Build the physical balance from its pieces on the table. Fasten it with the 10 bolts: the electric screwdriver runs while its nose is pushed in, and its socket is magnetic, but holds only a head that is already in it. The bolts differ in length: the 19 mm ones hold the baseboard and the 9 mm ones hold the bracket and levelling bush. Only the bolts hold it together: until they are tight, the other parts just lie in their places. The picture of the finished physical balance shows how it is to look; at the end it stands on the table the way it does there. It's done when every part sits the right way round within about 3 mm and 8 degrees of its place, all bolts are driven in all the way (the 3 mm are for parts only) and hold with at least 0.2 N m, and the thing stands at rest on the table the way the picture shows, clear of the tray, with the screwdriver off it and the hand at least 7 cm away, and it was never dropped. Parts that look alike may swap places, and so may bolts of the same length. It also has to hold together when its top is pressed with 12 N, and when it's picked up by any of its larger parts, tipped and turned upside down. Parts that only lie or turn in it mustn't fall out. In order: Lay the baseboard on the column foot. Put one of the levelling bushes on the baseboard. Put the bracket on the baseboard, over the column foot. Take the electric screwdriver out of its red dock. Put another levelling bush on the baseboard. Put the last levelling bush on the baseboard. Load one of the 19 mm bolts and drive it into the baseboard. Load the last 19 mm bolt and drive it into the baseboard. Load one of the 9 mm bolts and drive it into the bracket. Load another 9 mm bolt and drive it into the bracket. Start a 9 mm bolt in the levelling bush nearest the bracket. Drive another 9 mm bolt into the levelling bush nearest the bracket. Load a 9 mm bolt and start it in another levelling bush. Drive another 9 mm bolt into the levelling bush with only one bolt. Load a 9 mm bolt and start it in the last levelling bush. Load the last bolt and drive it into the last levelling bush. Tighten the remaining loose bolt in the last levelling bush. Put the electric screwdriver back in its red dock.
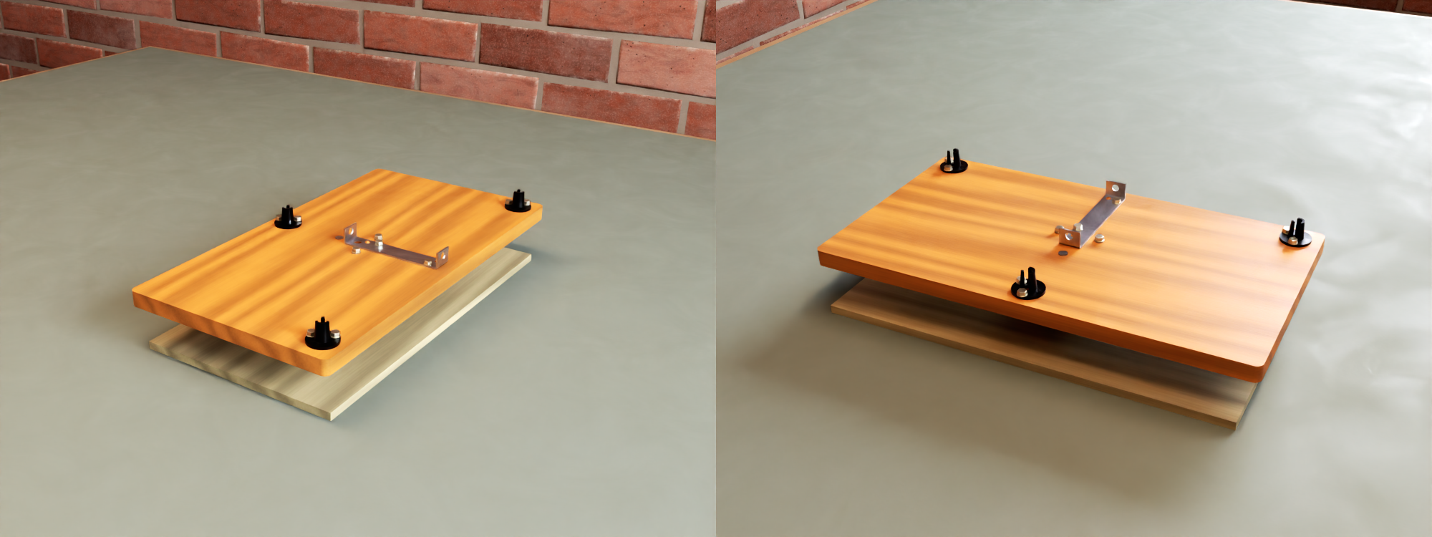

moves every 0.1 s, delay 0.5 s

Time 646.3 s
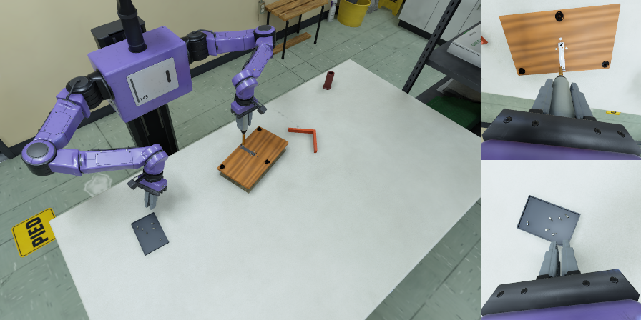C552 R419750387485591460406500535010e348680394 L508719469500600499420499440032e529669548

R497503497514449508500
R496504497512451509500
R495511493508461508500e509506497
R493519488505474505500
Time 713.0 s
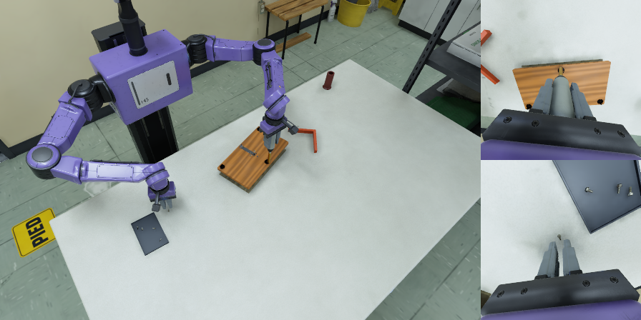C552 R431763397502600499402502480013e349685394 L535722446500600498419499441032e528674528

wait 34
R499503500500498500500 L500501500
R499507501500495500500 L500504500
R498511501500495500500 L500505500
R499511500500496500500 L500506500
R500510499
R501507499
R500505500
hold
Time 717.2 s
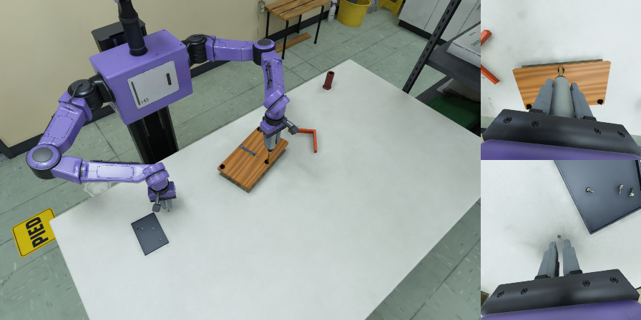C552 R431765398502600499403502476013e349686394 L535722446500600498420499441032e528674528

hold
hold
hold
hold
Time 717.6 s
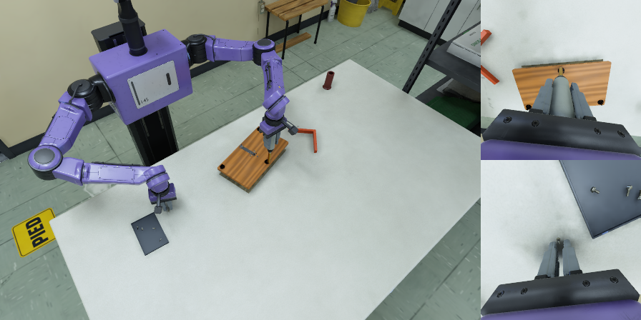C552 R431768397502600499403502474013e349686394 L535722446501600498420499441032e528674528

L500502500
L500499500
L500498500
hold
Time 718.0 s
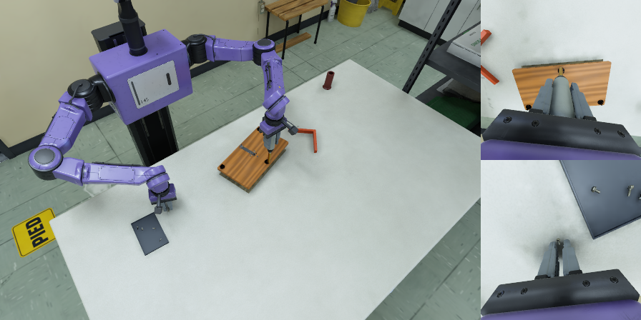C552 R431768397502600499403502474013e349687394 L535722446500600498420499441032e528674528

hold
hold
hold
hold
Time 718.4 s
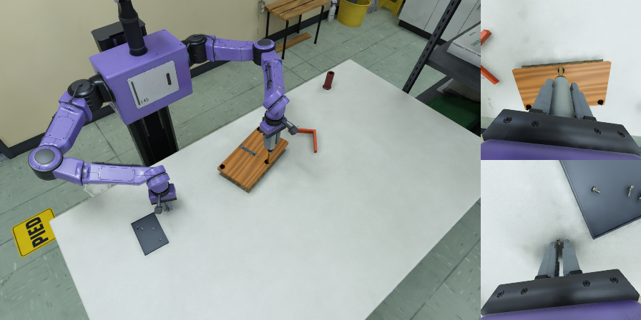C552 R431768397502600499403502474013e349687394 L535722446500600498420499441032e528674528

hold
hold
hold
hold
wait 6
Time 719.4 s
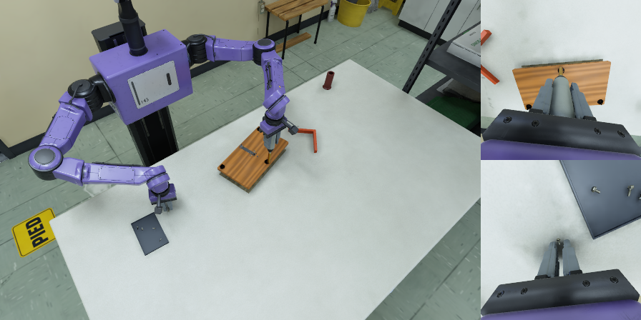C552 R431768397502600500403502474013e349687394 L535722446500600498419499441032e528674528

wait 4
R501501499 L500500500500498500500
R501501499500500500497 L500500500500495500500
L500498500500495500500
R501501500500500500497 L500495500
L500490500
R500501500500500500497 L499486500
Re500504501 L499486499500500500500
L499492499e500498498
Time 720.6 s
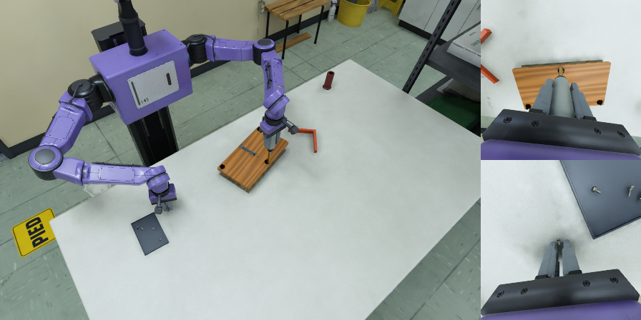C552 R431768397502600500403502474011e350687394 L535722446500600498421499439032e528674528

L500496499
hold
R500501500500500500509
hold
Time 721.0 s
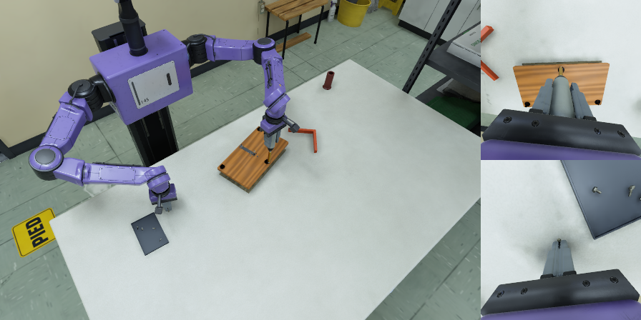C552 R431768397502600500403502474002e350687394 L535720447500600498423499437032e527672528

hold
hold
hold
hold
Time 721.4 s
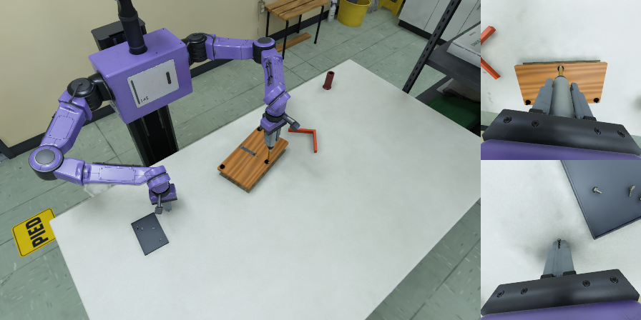C552 R431768397502600500403502474002e350687394 L535718446500600498423499437032e527672528

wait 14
R500496500 L496497499
R500487501 L489494498
R500480502497509500500 L478491495
R499480503492523499500 L466489492
R498485505487537500500e505489498 L455488490500501500500
R497489505484545501500 L448489489
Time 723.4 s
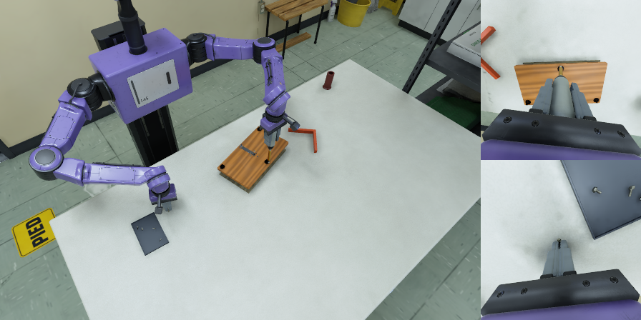C552 R431768397502600500403502474003e350687394 L535718446500600498423499437032e527672528

R496491506482550504500e527488497 L446488488
R495491507482551507500 L447487488e492489479
R494492509483552510500e547480499 L447488489500501501500
R493493510485552512500 L447491490e489493477
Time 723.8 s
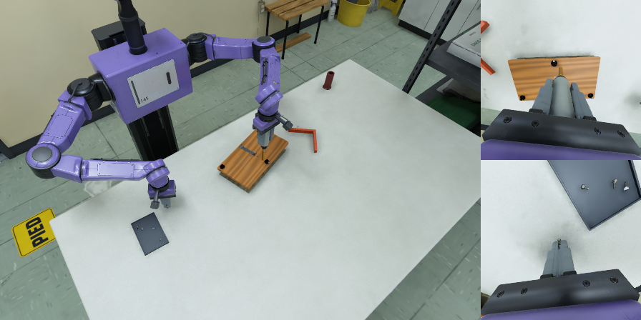C552 R431762398502600493400501491003e349684394 L526715444500600498423499437032e527670526

R493490511487552514500 L447489489500501500500
R492491514490552516500 L447491490500501500500
R492488515493552518500 L446489490500501500500e484488474
R493489516496552519500 L446490490
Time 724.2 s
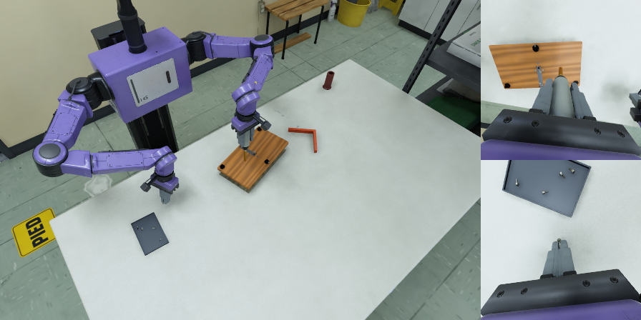C552 R429759399482595474418500557003e361679393 L504711439500600498422499437032e524665518

R495490518499552519500 L445490489500501500500
R497490520502552519500e524494511 L445489488
R499490521505552518500 L445488487500501500500
R502490521508552517500e504506501 L445488488
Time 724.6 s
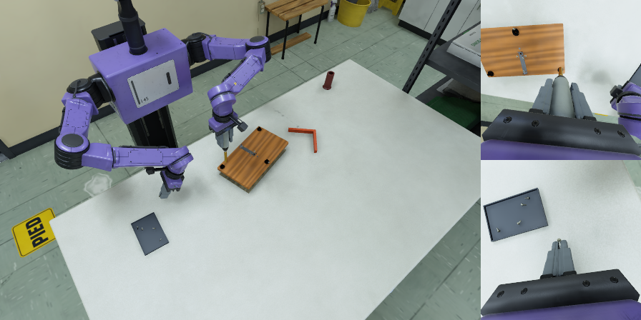C552 R425756402454587480461501592003e375672394 L488707436500600498421499438032e520661512

R505490520511553515500 L447487489499501501500
R507491519513553513500 L450488490e471491476
R510491518515553511500 L458490492499501500500
R513491518517552509500e460514485 L468493494500501500500
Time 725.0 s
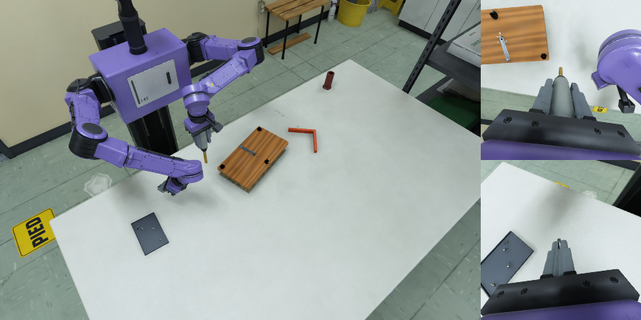C552 R422752410433572517525500597003e388665399 L468704432501600499421500439032e512656501

R515492516519552506500 L480495497
R518492514520553502500
R520492510520553499500 L497498500
R521492507519553496500
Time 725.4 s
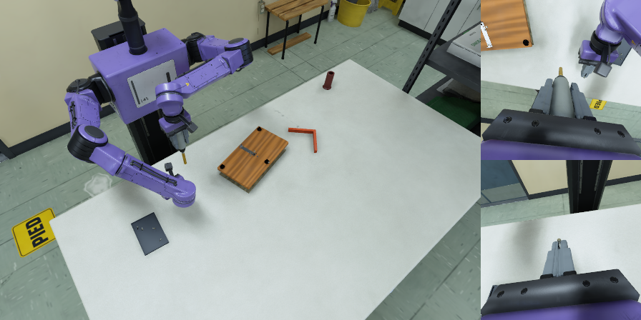C552 R424748418449555566579500561003e387667399 L449700428500600498420499440032e501651492

R521493504518552494500
R519493502516550492500
R516494500513543491500
R511496499508533492500
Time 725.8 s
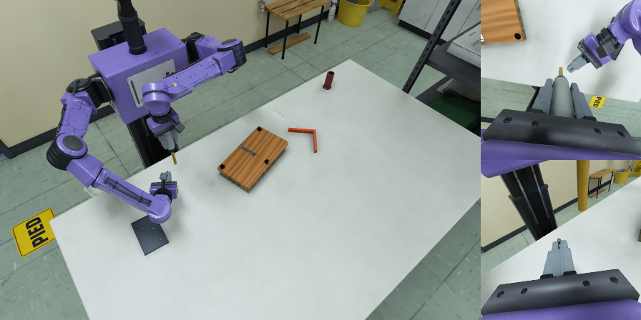C552 R430745425499533594600499501003e371672394 L442698426500600499420499441032e495649488

R507498499505522495500
hold
hold
hold
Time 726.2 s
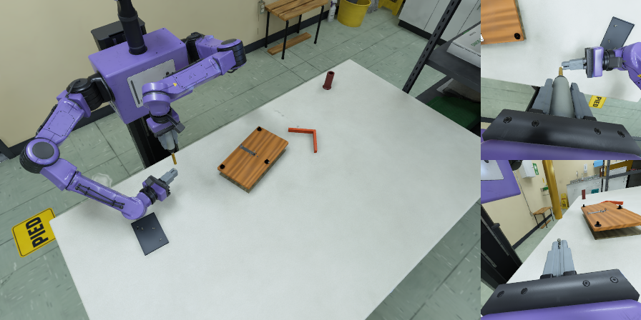C552 R440741427563508577578499437003e343679395 L442698426500600499420499441032e495649488

hold
hold
hold
hold
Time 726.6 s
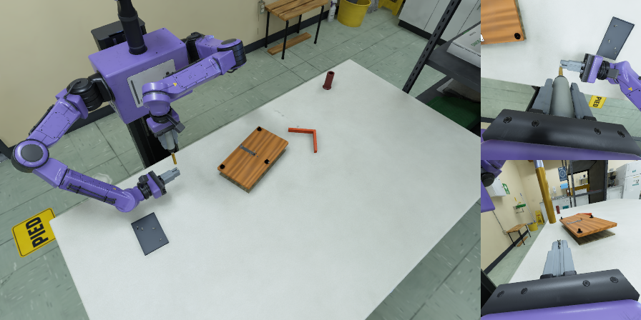C552 R442741427577502564564499423003e337682397 L442698426500600498420499441032e495649488

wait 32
L500500500
L500506499
L501513498
L501516497
L500515498
L500511499
R500499500 L500508500
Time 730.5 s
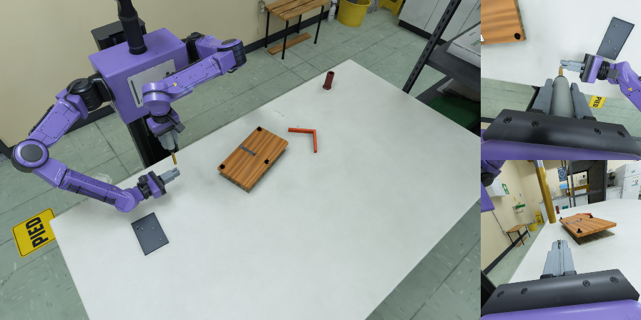C552 R442741427577502564564499423003e336682397 L442699426500600498420499441032e495650487

L500506500
L500505501
R500499500500500499509 L500506501e502507499
L500507501
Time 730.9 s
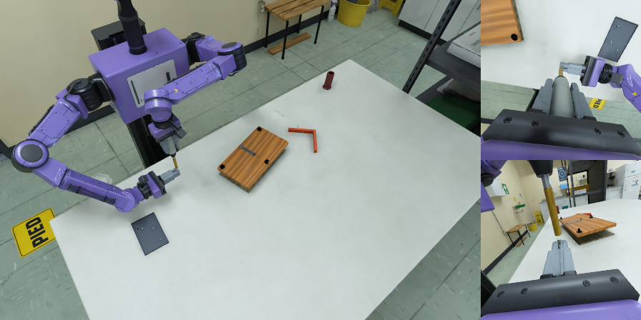C552 R442741427577502564564499423003e336682397 L442705425500600499420499441032e495652486

hold
L501504501
hold
hold
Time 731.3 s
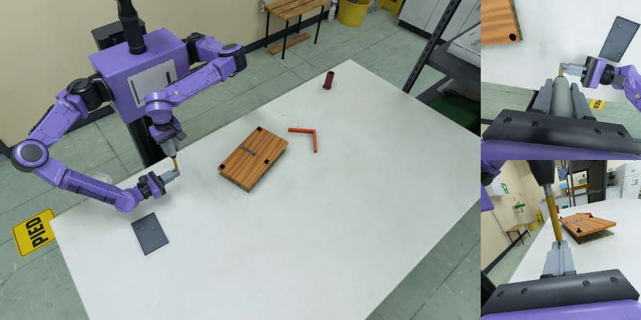C552 R442741427577503564564499423003e336682397 L442706425500600498420499441032e496653486

L500503501
L501502502
hold
L500502501
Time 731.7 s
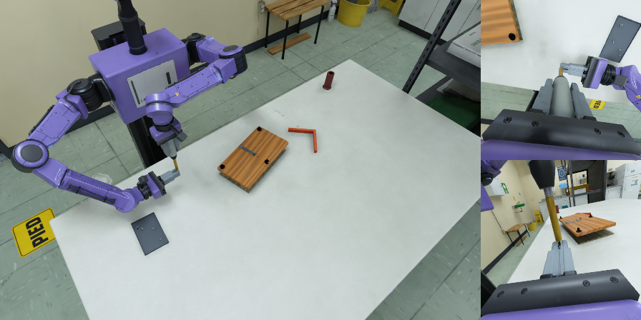C552 R442741427577503564564499423003e336682397 L442707425500600499420499440032e496655486

hold
L499502500
hold
R500500500500500500500 L500499500
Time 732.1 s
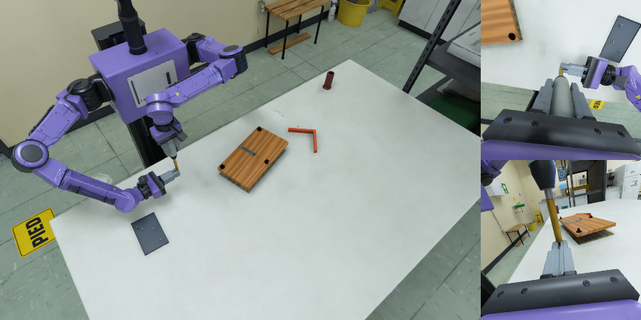C552 R442741427577503564564499423003e336682397 L442707426500600499420499440032e496655486

hold
hold
hold
hold
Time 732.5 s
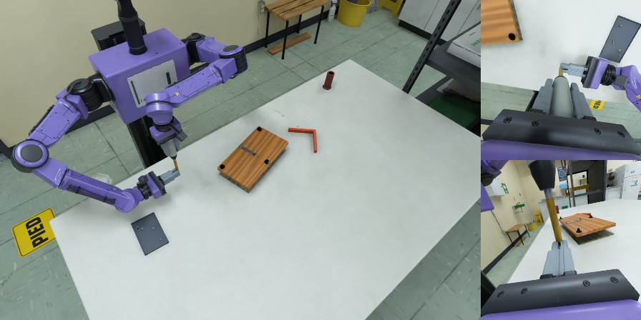C552 R442741427577503564564499423003e336682397 L442707426500600498420499440031e496655486

L500500501
hold
hold
hold
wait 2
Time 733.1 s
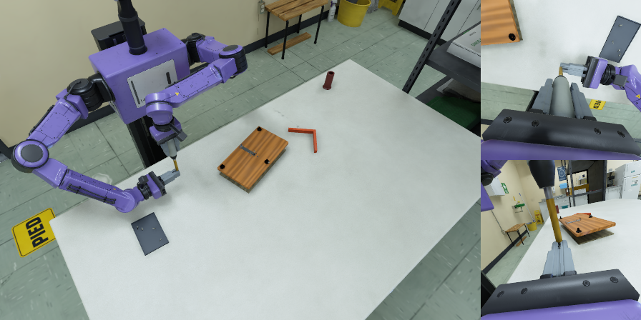C552 R442741427577503564564499423003e336682397 L442707426500600498420499441032e496655486

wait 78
R500499501500500500514
R500499501500500500507
hold
hold
hold
hold
hold
hold
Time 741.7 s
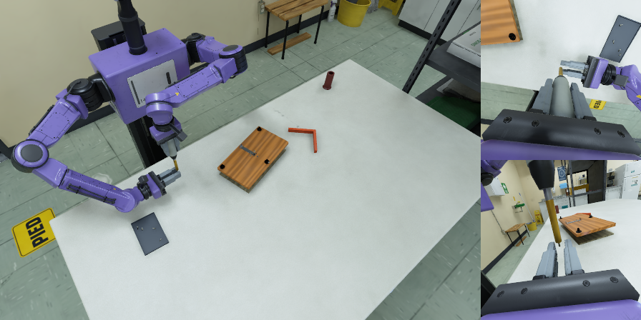C552 R442741427577503564564499423011e336682397 L442707426500600499420499441031e496655486

R496500496 L500496501
R489501490 L502489501
R482503484498494502508 L510486503
R478504482493482507500 L524490506
R477505480487470511500 L538499510e526505520
R478506480481460514500 L551504512
R479507479477455513500 L556506514
R478506477474452511500 L558506515
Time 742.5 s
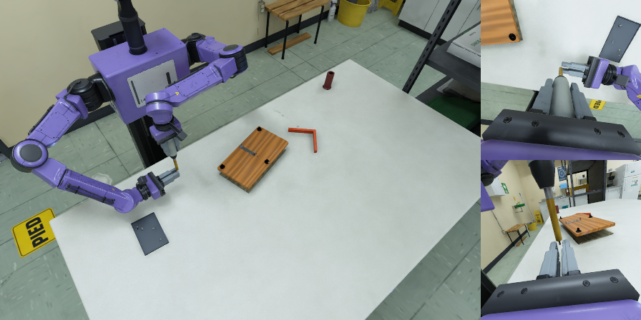C552 R441741425577503564564499423010e335682397 L442706426500600498420499441032e496654487

R477506475473451507500 L556506516e530513532
R478505473472451503500 L557506515
R480506471472451498500 L557506513
R481506469472451494500e528481506 L558507512
